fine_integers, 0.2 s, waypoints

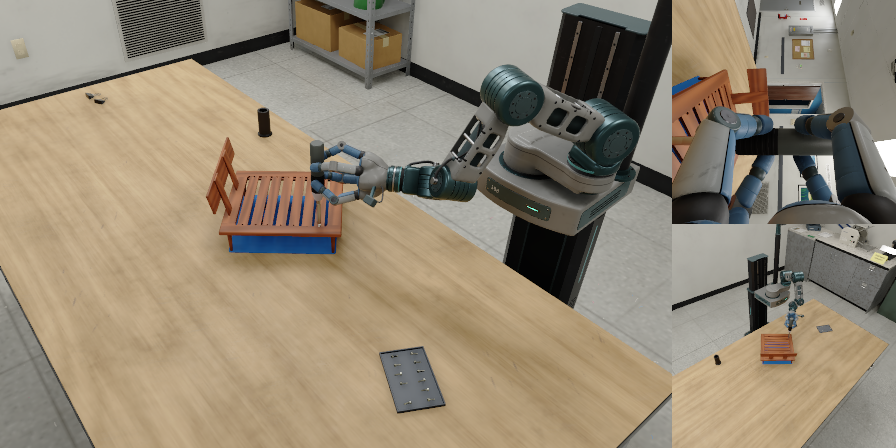R 536 -256 995, 59 -80 -1, -56 -42 71, 42, tips 0 -31 156, 30 0 157, 0 30 157, -30 0 156. Base. Camera 1289 658 1746, -52 -60 -61, -75 66 0
53585,-25587,99517,16894,-1209,10896,4168,0,-3083,15623,3027,0,15650,0,2985,15662,-3011,0,15608,0,0,0

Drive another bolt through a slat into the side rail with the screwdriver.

53588,-25578,100312,16882,-1214,10912,2737,100,-866,14699,-1174,200,12944,1100,-1118,13061,182,200,13860,51,0,-4
